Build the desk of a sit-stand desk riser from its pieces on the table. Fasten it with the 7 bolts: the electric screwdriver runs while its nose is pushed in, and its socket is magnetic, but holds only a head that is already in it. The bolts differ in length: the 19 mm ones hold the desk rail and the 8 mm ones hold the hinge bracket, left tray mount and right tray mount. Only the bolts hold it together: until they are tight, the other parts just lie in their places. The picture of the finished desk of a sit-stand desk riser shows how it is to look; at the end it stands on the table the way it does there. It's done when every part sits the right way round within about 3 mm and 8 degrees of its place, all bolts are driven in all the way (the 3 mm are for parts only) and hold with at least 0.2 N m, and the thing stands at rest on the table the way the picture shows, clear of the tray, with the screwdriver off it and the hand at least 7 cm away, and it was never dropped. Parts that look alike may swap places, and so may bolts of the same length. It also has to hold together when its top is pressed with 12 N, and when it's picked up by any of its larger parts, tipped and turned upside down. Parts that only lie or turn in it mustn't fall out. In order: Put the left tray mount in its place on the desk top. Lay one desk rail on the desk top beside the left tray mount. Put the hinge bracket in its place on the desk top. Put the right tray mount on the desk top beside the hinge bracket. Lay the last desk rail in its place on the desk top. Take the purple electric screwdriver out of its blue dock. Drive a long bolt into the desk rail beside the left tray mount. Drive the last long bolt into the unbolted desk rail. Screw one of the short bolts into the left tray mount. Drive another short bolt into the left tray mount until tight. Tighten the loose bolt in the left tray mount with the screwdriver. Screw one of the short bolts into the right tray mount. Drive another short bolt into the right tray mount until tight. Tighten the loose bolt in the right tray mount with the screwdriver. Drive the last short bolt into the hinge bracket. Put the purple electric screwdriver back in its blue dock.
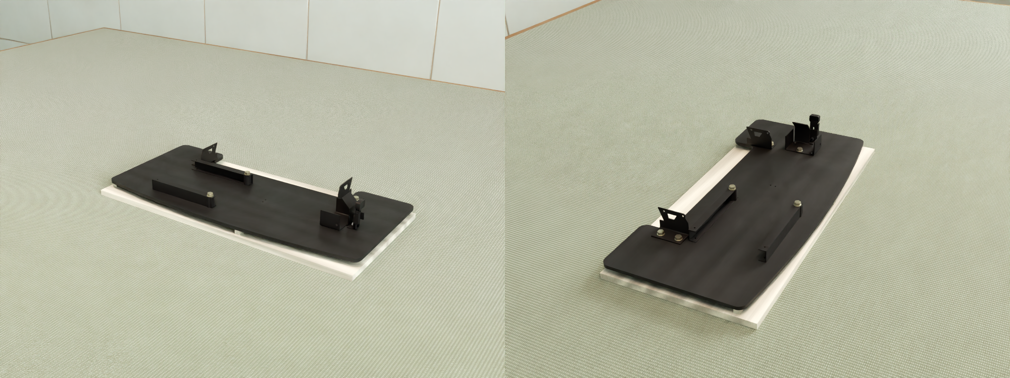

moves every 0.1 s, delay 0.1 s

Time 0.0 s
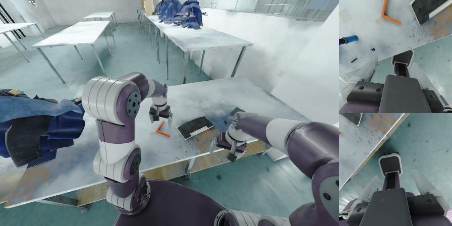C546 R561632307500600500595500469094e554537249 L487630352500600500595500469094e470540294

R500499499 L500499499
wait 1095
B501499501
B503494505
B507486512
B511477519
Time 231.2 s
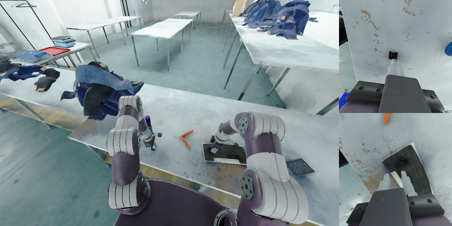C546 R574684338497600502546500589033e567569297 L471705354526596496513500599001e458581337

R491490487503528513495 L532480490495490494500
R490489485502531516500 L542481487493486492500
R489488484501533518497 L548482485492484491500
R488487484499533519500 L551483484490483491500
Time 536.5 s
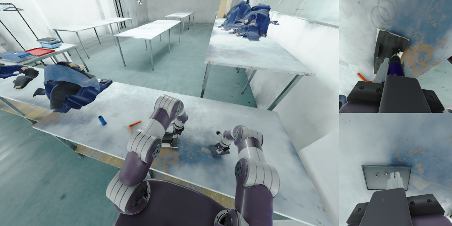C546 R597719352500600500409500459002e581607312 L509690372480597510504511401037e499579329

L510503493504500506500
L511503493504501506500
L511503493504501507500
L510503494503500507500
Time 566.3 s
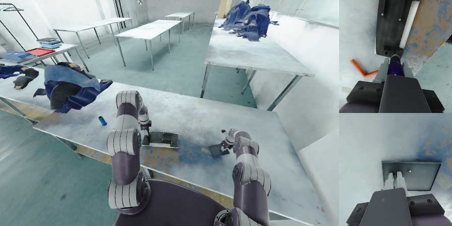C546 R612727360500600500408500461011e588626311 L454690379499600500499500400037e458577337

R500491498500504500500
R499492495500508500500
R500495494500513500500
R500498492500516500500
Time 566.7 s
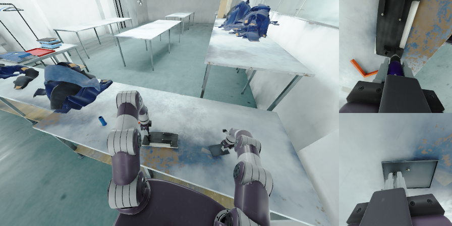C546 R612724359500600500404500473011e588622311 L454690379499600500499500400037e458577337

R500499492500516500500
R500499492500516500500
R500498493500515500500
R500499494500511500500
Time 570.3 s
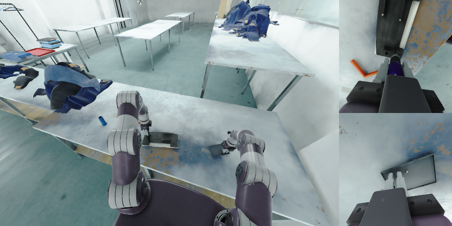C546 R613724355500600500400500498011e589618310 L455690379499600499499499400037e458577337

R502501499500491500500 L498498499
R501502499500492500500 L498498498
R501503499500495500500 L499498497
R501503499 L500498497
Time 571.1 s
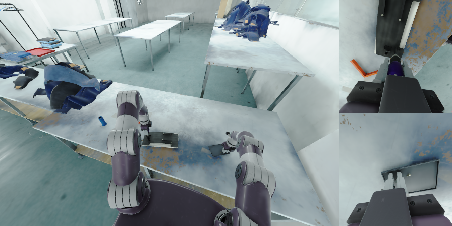C546 R613727355500600500401500487002e590621310 L455690379499600500499500400037e458577337

L500499501
L498499500
L498499498
hold
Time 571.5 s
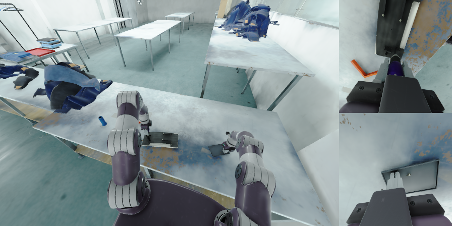C546 R613727355500600500401500487002e590621310 L455690379500600500499500400037e458577337

hold
L500499499
hold
hold
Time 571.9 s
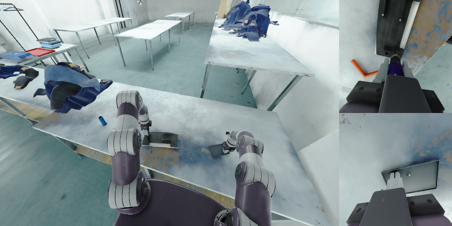C546 R613727355500600500401500487002e590621310 L455690379500600500499500400037e458577337

hold
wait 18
L499500499
L499502498
L499503498
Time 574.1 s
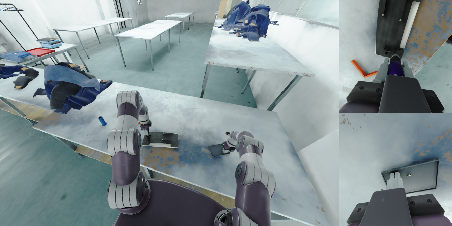C546 R613727355500600500401500487002e590621310 L454690379500600500498500400037e457577337

L500504499
L500504499
hold
hold
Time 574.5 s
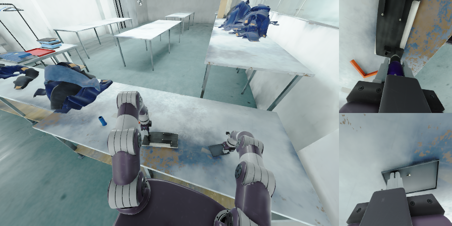C546 R613727355500600500401500487002e590622310 L454691379500600500499500400037e458578338

hold
hold
hold
hold
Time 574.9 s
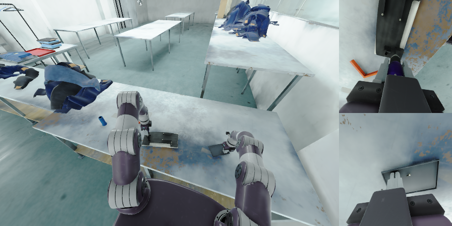C546 R613727355500600500401500487002e590622310 L454691379500600500499500400037e458578338

L500503499
hold
L499502499
L499499499
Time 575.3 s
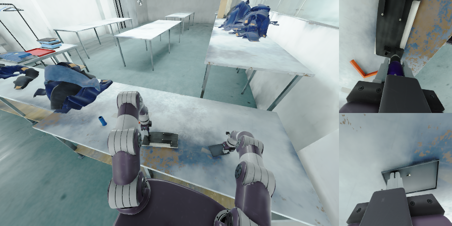C546 R613727355500600500401500487002e590622310 L454691379500600500499500400037e457578338

L500497499
L500498499
hold
hold
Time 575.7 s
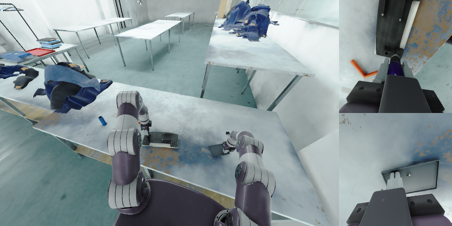C546 R613727355500600500401500487002e590622310 L454690379500600500499500400037e458577337

hold
hold
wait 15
L498499499500500499500
L496499499501500498500
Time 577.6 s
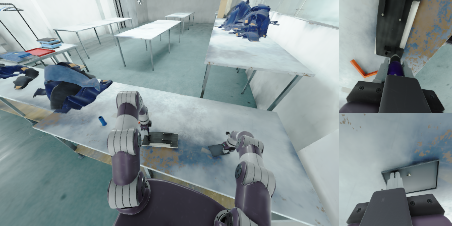C546 R613727355500600500401500487002e590621310 L454690379500600500498500400037e457577337

L494499498501500496500
L492500497501500495500
L490500497501500494500
L490500497501500494500
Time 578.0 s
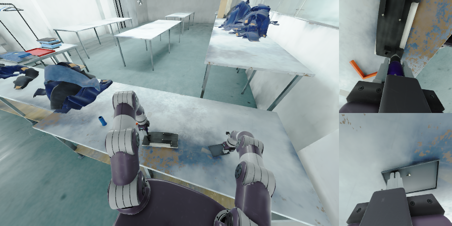C546 R613727355500600500401500487002e590621310 L451690379509600501498501400037e452577336

L489500497501500494500
L489500497501500494500
L489500497502500494500
L488500497502500494500
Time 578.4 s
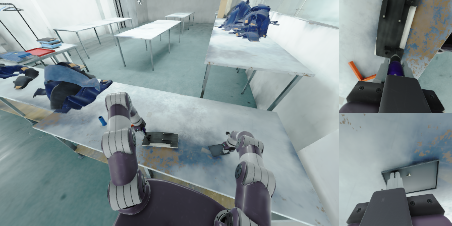C546 R613727355500600500401500487002e590622310 L447691378522597504499504400037e445579335

L487500497502500493500
L487501497502500491500
L488501496502499491500
L489501496501500491500
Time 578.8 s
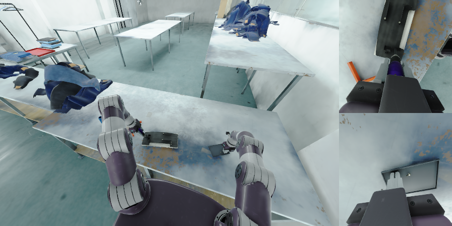C546 R614727355500600500401500487002e590621310 L443692377536593507500508400037e437583334

L491499496501500493500
L494497497501500495500
L498496498501500497500
L500497499
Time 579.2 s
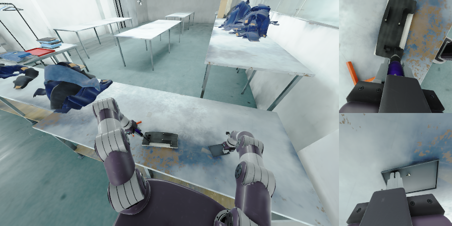C546 R614727355500600500401500487002e590622310 L440692376543590508500509400037e432585333

hold
hold
hold
hold
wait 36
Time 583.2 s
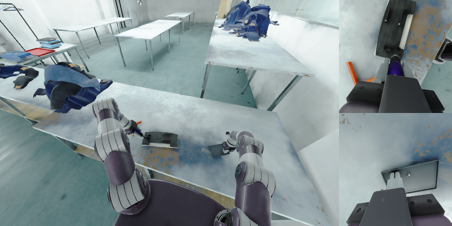C546 R614727355500600500401500487002e590622310 L440692376543590508500509400037e432585333

hold
hold
hold
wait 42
R499496499 L500494498
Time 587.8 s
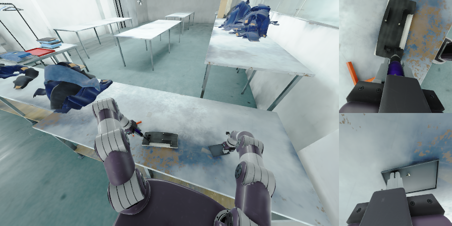C546 R614727355500600500401500487002e590622310 L440692376543590508500509400037e432585333

R498489499501499501500 L499487498
R493484501502495502500 L502483498
R483485504503490505500 L512485497500502499500
R470489507505483508500 L526488497501504498500
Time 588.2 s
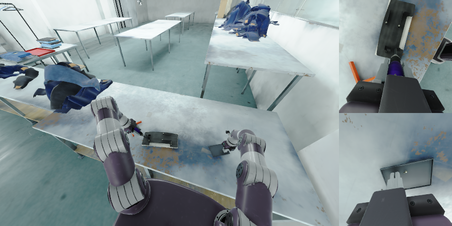C546 R610722356497600502402498480002e589615310 L442687376544590508499509400037e434581332

R459493512508476511500 L539492498502506497500
R452495514511472512500 L548492498502507496500
R448495515514470513500 L552491497502507496500
R447494516516470512500 L553491497502507496500
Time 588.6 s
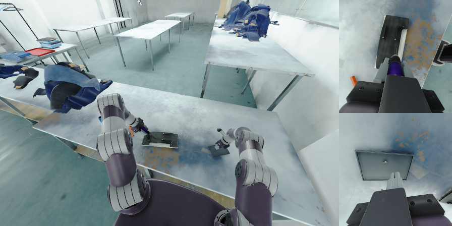C546 R590719362479597512418489443002e584612311 L460684375548587505490511401037e444577333

R448494516517471511500 L553490498503507496500
R448493516519472510500 L554491498503507495500
R446493516520472510500 L554491497503507495500
R448493515521473509500 L554491497503507495500
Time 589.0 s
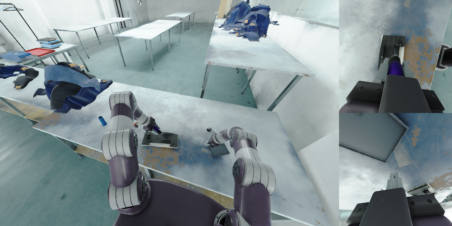C546 R568717369459588523450499414002e578613313 L483681375553584504481516403037e456575333

R452493513521476508500 L554491497503507495500
R461492510518482506500 L554491498503507495500
R473490506511489504500 L554492498503507496500
R484491502505495502500 L552492498503506496500
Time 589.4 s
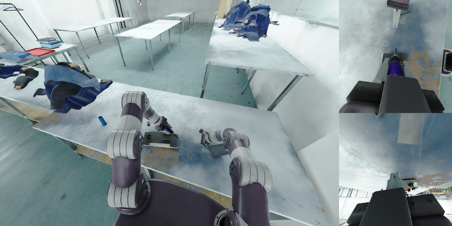C546 R552714373446579530474517405002e572616313 L506679374558581501472521406037e468575333

R493494500 L547492498503506496500
L539495498503505496500
L527501498
L515505499
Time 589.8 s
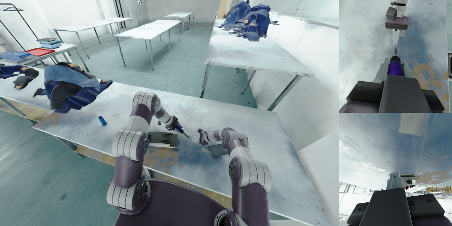C546 R550713374445578530475519405002e571615313 L522678374562579499467525409037e476577333

hold
L500499499
hold
hold
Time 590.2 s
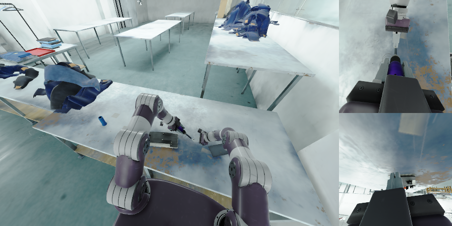C546 R550713374445578530475519405002e571615313 L524679374562578500467525409037e478578333

hold
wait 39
R498496499
R495492498
R492489498
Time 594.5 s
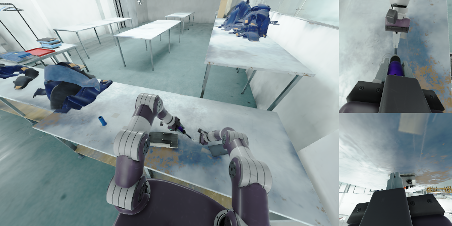C546 R549712373445578530475519405002e571613312 L523679374562578500467525409037e477578333

R492489498
R494491499
R496494498
R498495499
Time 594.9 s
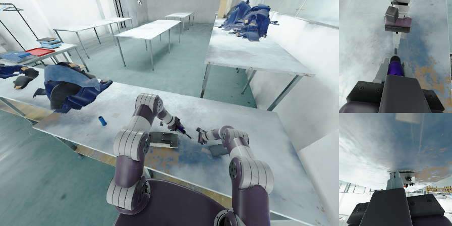C546 R546708373445578530475519405002e569610312 L524679374562578500467525409037e478578333

R498496499
R497496499
R497496499
R497495499
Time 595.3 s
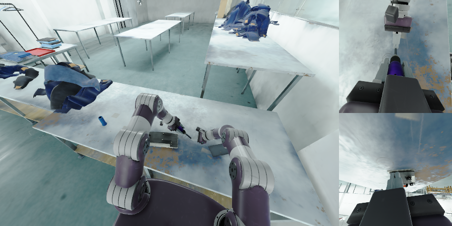C546 R546708373445578530475519405002e569609312 L523679374562579500467525409037e477578333

R497495499
hold
R498496499
R498496499
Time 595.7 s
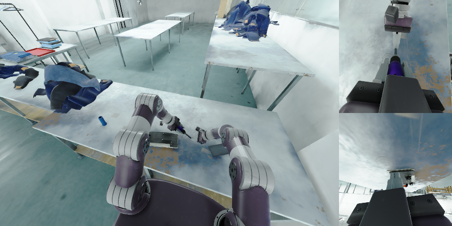C546 R545707373445578530475518405002e568608312 L523678374562578500467525409037e477578333

hold
hold
hold
R500498499
R501499499
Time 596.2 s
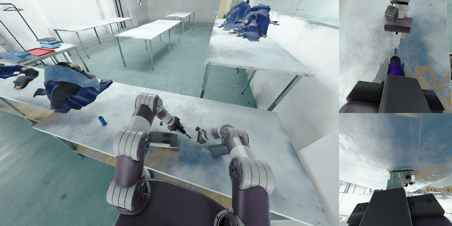C546 R545707373445578530475518405001e568608312 L523679374562578499467525409037e477578333

R501499499
hold
hold
hold
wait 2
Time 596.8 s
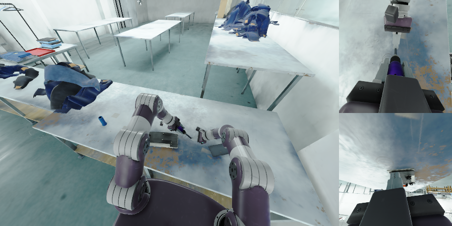C546 R546707373445578530475519405002e569609312 L523679374562578499467525409037e477578333

hold
hold
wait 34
R500499499500500500515
R500499499500500500508
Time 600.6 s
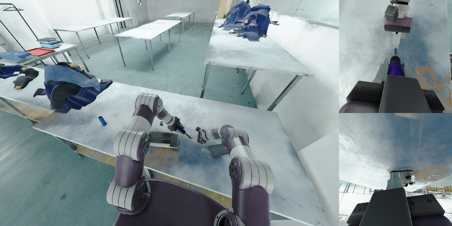C546 R546707373445578530475519405002e569609312 L523679374562578499467525409037e477578333

hold
hold
R501499498 L498497499
R508499496 L493494499499500500500
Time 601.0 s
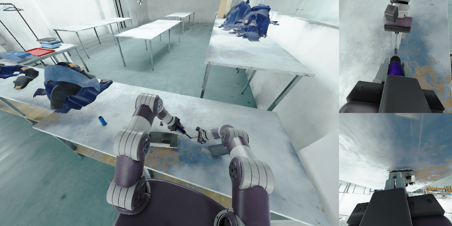C546 R546707373445578530475518405009e569609312 L523679374562578500467525409037e477578333

R517500494501498498500 L485491499498498502500
R529503491502493492500 L475493499496494506500
R538507488502488486500 L467498500495491509500
R544509486502484482500 L463500500494490511500
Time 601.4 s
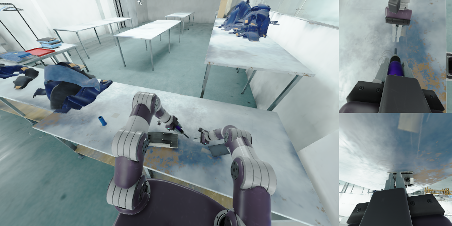C546 R555709371449581528483522404009e573608311 L515677374558582500471520406037e473574332

R548510485502481480505 L460501500493489512500
R550510484501480480500 L459500500493488512500
R550510484499479480500 L458500500494487512500
R550510484498479480500 L458500500495487512500
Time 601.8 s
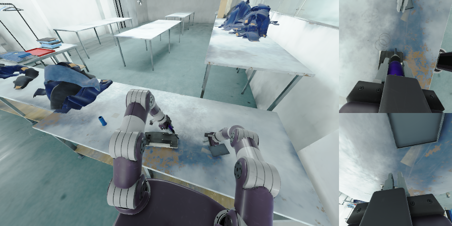C546 R575713365466592518516524404014e579608310 L499678374543590500485507401037e468571331

R551510484497478481500 L458500500495487512500
R551509484496478482500 L458500500496487512500
R549508486495479483503 L459500500496487512500
R540509488495483486500 L459499500497487512500
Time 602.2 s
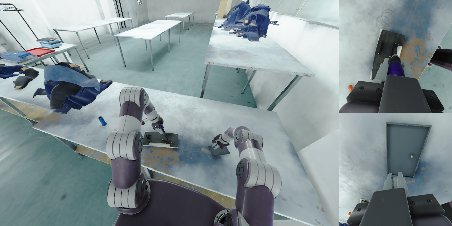C546 R596717358487599506550512414014e584612310 L481679375527596500504499400037e463569331

R531510490496487489496 L458499499498486512500
R518512494498492493500 L458499499498486512500
R507512497 L459499500498487512500
R502507499499499498500 L466500500499489511500
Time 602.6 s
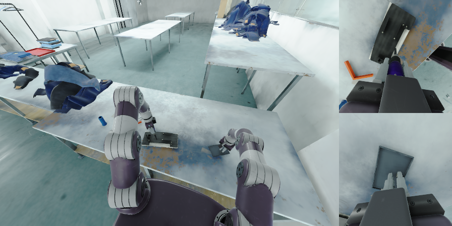C546 R607722356499600500564501423013e586617310 L463679375511599500523497403037e459568330

L474502500500491508500
L484507499500494505500
L493510499
L498507499
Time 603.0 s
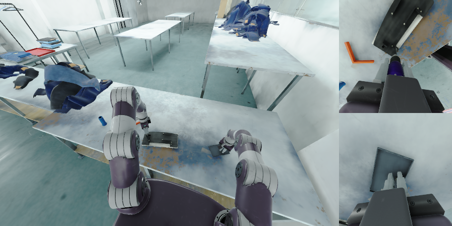C546 R607724355500600499564500424013e586618310 L454682375501600499534499406037e457570332

L500501499501500501500
hold
hold
hold
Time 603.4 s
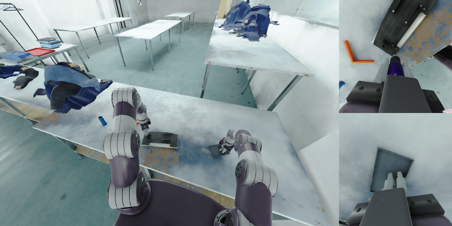C546 R607724355500600499564500424013e586618310 L454683375500600500534500406037e457570332

hold
hold
hold
hold
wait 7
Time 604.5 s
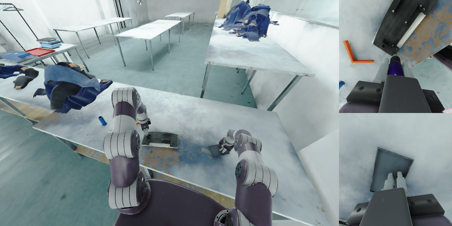C546 R607724355500600499564500423013e586618310 L454683375500600500534500406037e457570332

hold
hold
hold
hold
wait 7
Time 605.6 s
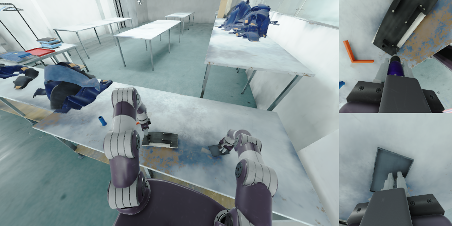C546 R607724355500600499564500423013e586618310 L454683375500600500534500406037e457570332

hold
hold
hold
hold
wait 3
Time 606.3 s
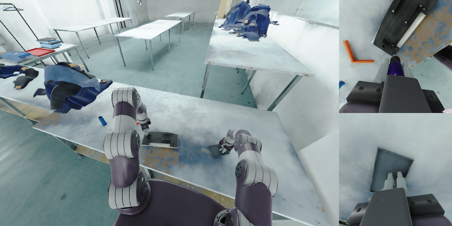C546 R607724355500600499564500423013e586618310 L454683375500600500534500406037e457570332

hold
hold
hold
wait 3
R500500499 L500500499
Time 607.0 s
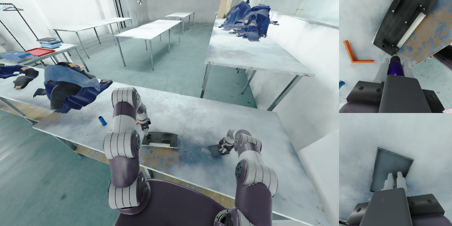C546 R607724355500600499564500423013e586618310 L454683375500600500534500406037e457570332

R500503499501499500500 L500505498
R501505500 L500509498
R501506500 L500510499
R500505499 L499508499
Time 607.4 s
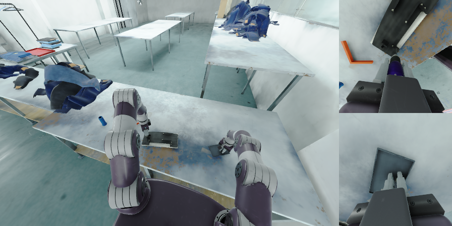C546 R608726356500600500565500424013e586620310 L454687375500600500534500406037e457573333

L499505499
R500499499500500500487 L500502498
L501501499
L501500499
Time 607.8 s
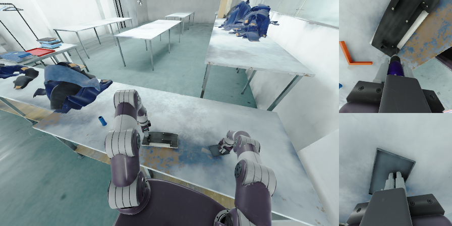C546 R608727356500600500565500424002e586621310 L454689375500600500534500406037e457574334

L500499499
hold
hold
hold
hold
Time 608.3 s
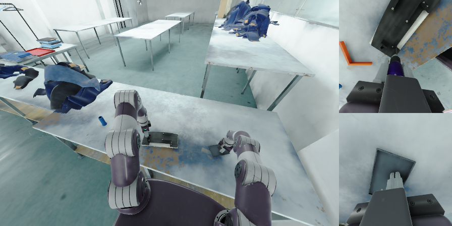C546 R608727356500600500565500424002e586621310 L454689375500600500534500406037e457575334

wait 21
L500500499
L501501499
hold
hold
L500499499
